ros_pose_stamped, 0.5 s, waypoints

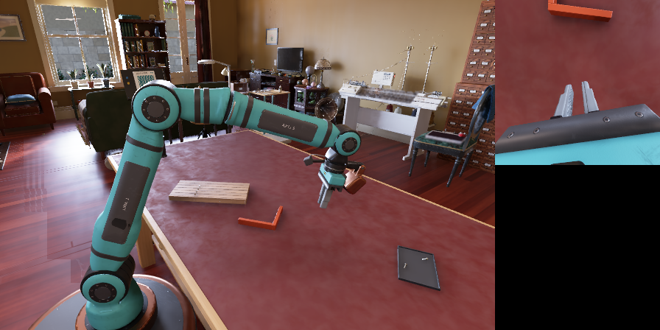R 443 -608 88, -7 17 -98, 90 43 1, 18. Base. Camera -438 -710 578, 85 36 -38, 39 -92 0
pose: {position: {x: 0.4431, y: -0.6080, z: 0.0878}, orientation: {x: -0.531, y: -0.843, z: -0.053, w: 0.077}}
gripper: {position: 0.0180}
base: {forward: 0.0000, left: 0.0000, turn_left: 0.000}

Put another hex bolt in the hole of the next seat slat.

pose: {position: {x: 0.4269, y: -0.7675, z: 0.0943}, orientation: {x: -0.510, y: -0.859, z: -0.016, w: 0.026}}
base: {forward: 0.0000, left: 0.0001, turn_left: 0.000}
